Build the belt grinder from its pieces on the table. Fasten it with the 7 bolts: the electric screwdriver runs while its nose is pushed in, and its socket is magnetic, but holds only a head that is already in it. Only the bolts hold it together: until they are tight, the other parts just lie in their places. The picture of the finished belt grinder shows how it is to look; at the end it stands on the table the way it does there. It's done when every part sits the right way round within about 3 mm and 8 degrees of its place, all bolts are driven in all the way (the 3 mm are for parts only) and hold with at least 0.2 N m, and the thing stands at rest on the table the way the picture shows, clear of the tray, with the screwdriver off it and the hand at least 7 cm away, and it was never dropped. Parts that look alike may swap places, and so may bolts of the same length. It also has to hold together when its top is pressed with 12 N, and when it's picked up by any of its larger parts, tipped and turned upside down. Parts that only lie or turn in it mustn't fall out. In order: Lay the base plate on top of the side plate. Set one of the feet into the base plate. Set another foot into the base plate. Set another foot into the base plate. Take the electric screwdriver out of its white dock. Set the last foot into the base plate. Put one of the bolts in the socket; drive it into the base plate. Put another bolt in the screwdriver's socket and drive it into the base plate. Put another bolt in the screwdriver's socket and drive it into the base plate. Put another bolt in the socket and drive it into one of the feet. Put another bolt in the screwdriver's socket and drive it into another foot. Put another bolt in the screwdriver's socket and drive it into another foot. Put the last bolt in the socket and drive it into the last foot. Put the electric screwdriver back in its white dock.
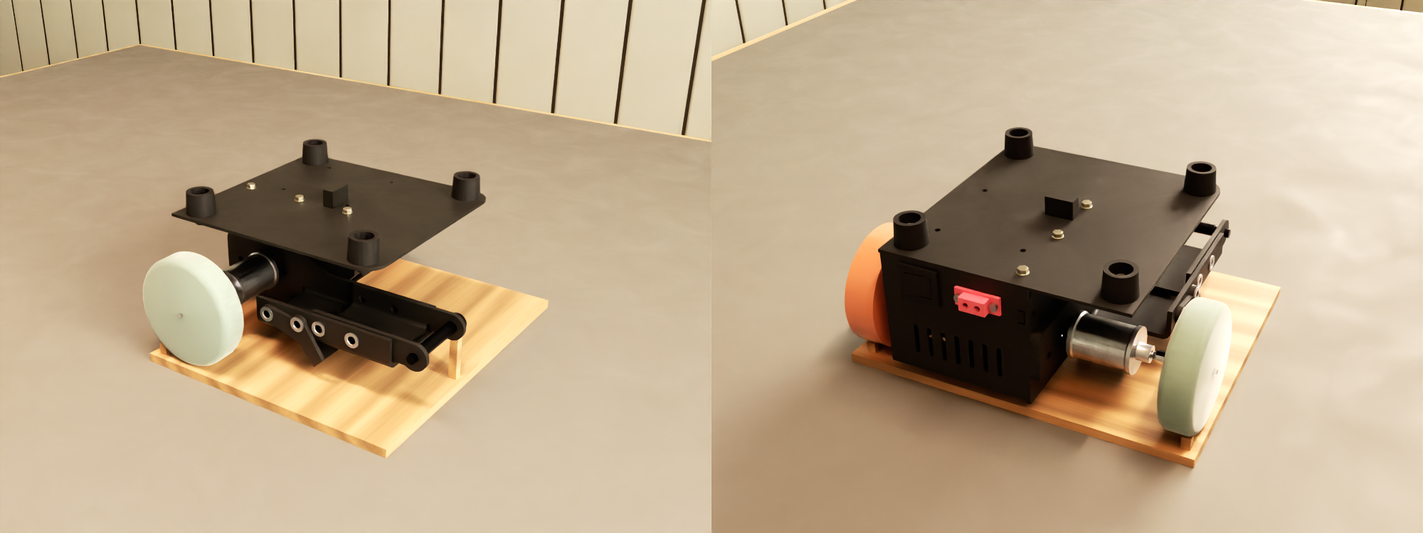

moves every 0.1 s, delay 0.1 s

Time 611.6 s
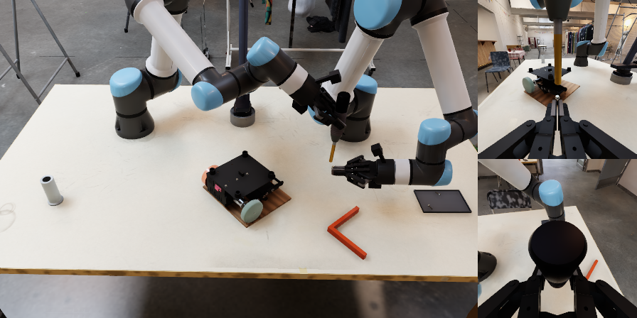C541 R568658474576563485481499402033 L571703473403514519519500598002

hold
L499500500
hold
L500500500
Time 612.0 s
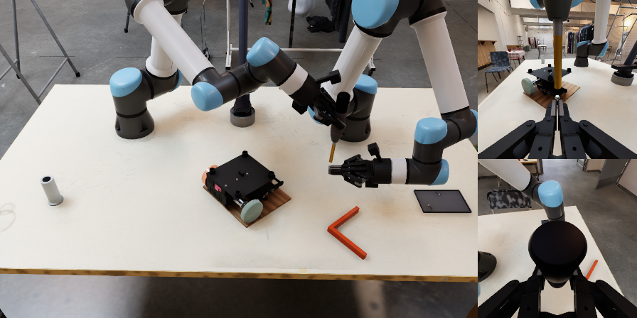C541 R568659474576563485481499402033 L569702474403514519519500598002

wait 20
R499500500
R500503499
R500506499
R500507500
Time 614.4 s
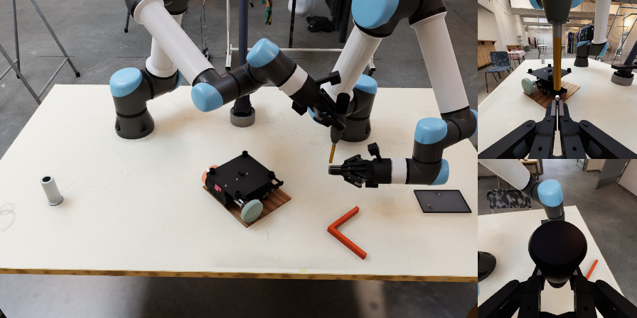C541 R568660474576563485481499402033 L569702474403514519519500598002

R500505500
R501503500
R500502500
R500501501
